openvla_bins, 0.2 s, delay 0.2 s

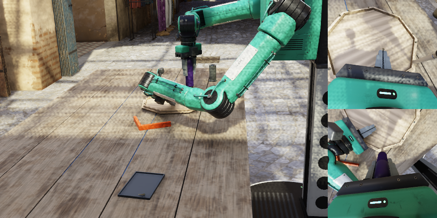R 110 -160 1791, 5 95 31, 81 -22 54, 33. L 40 -29 1900, 49 40 77, 80 14 -58, 2. Base. Camera 589, -5 -95 -31

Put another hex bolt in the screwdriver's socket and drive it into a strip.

128 128 128 128 128 128 54 129 130 129 128 128 128 0 128 128 128
